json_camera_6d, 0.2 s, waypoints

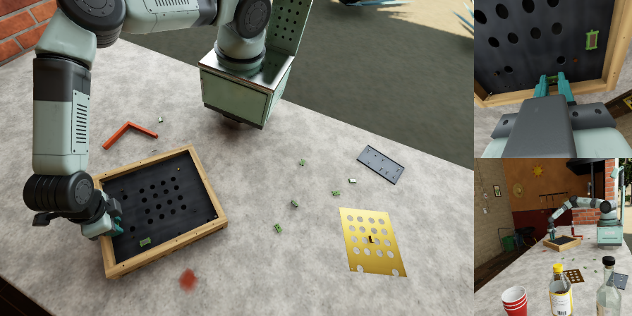R -320 179 561, -6 54 84, 45 77 -46, 22. Camera 644, 6 -54 -84
{"arm": {"position": [-0.320, 0.179, 0.561], "rotation": [0.892, -0.345, 0.291, 0.447, 0.766, -0.462], "gripper": 0.022}}

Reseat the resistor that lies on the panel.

{"arm": {"position": [-0.320, 0.179, 0.561], "rotation": [0.892, -0.345, 0.291, 0.447, 0.766, -0.462], "gripper": 0.037}}
